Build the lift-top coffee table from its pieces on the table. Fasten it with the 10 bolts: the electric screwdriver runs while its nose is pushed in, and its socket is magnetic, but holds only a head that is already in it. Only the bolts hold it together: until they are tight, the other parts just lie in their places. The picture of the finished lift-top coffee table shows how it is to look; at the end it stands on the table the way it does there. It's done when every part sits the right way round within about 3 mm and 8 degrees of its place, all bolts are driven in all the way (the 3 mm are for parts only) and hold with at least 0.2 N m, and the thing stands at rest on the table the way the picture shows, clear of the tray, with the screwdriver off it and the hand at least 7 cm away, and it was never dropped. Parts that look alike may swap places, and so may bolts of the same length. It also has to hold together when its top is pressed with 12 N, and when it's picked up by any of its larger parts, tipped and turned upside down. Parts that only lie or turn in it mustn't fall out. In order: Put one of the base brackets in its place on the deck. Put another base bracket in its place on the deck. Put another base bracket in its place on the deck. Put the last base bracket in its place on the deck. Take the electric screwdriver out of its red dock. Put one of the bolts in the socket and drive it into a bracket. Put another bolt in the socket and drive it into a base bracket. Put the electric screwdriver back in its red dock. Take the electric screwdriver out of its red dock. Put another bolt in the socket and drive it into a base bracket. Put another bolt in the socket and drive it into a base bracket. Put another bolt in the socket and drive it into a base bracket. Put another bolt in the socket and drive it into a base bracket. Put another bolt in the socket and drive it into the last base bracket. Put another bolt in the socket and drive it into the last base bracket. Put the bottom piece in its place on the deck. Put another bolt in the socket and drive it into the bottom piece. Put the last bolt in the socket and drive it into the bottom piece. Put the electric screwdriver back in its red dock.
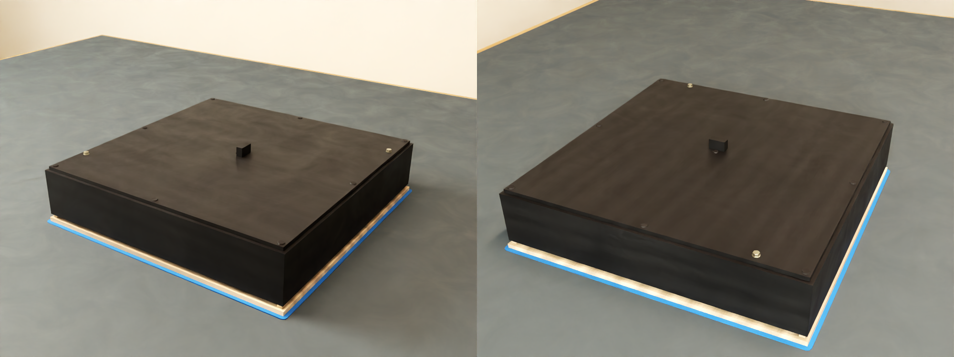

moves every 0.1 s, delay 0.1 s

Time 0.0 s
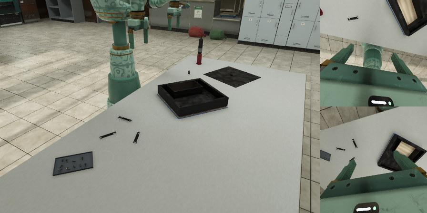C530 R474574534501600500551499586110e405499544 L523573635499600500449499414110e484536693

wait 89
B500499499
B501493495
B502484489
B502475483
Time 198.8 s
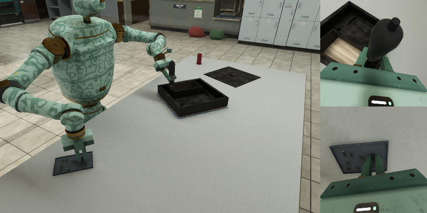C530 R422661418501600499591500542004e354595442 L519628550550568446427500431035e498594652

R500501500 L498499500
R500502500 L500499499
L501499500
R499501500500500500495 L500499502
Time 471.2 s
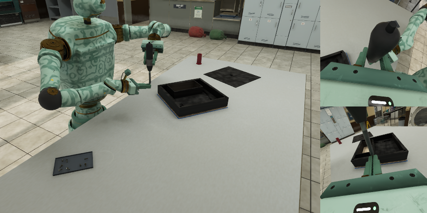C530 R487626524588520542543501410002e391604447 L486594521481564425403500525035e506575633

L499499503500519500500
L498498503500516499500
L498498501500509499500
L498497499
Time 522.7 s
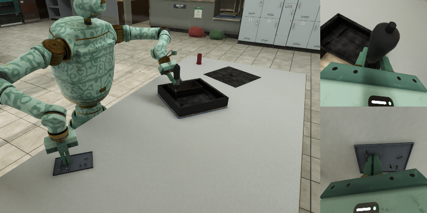C530 R407661415501600499589500546003e343584443 L526627535550563440423500436035e505581639

L501499500
R500501501500500500495 L499499503
L498498501
L498499499
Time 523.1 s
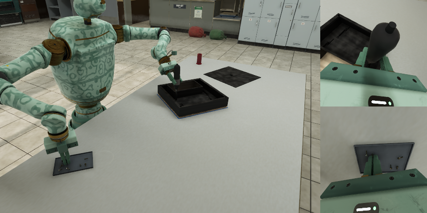C530 R407661415501600499589500546002e343585443 L526627535550563440423499436035e505581639

L500499499
L502499500
L500499501
L497499502
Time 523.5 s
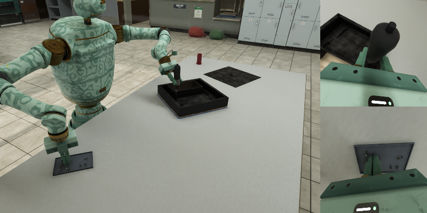C530 R407661415501600499589500546002e343585443 L526627535550563440423499436035e505581639

R499501500
L500499500
L500500499
hold
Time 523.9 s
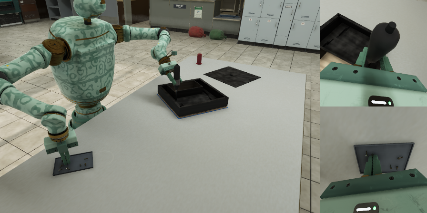C530 R407661415501600499589500546002e343585443 L526627535550563440423500436035e505582639

hold
hold
hold
hold
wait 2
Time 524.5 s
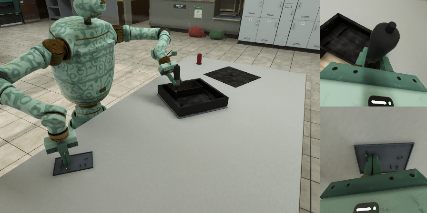C530 R407661415501600499589500546002e343585443 L526627535550563440423500436035e505582639

hold
hold
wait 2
L499501500
L499503500
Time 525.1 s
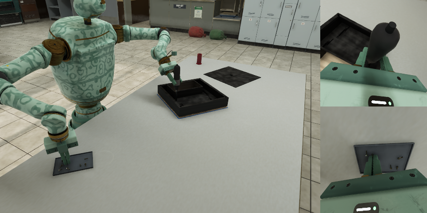C530 R407661415501600499589500546002e343585443 L526627535550563440423500436035e505582639

L499505501
L499505501
L499507501
hold
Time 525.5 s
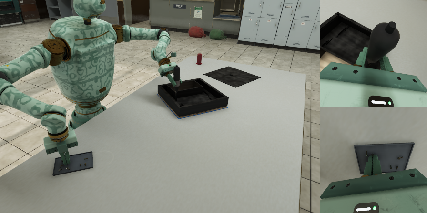C530 R407661415501600499589500546002e343585443 L526629535550562440423500436035e505583639

L500505500
hold
L499505500
L499506500
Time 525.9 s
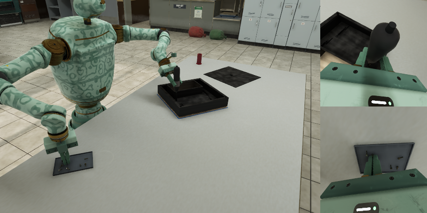C530 R407661415501600499589500546002e343585443 L526629535550562440423500436035e505583639

hold
hold
hold
L500506500
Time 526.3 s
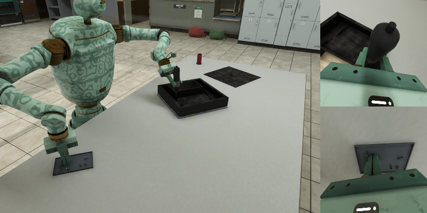C530 R407661415501600499589500546002e343585443 L526630535550562440423500436035e505584639

hold
hold
hold
hold
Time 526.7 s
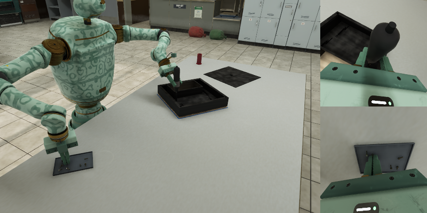C530 R407661415501600499589500546002e343585443 L526630535550562440423500436035e505584639

L499506500
hold
hold
hold
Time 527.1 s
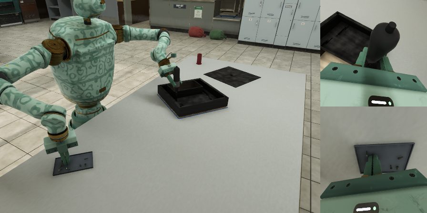C530 R407661415501600499589500546002e343585443 L526630535550562440423500436035e505584639

hold
L500506500
hold
hold
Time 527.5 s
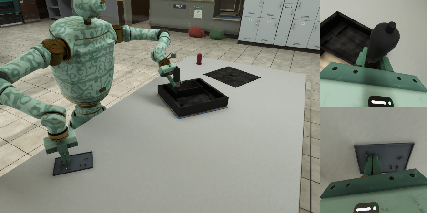C530 R407661415501600499589500546002e343585443 L526630535550562440423500436035e505584639

hold
L499506500
hold
hold
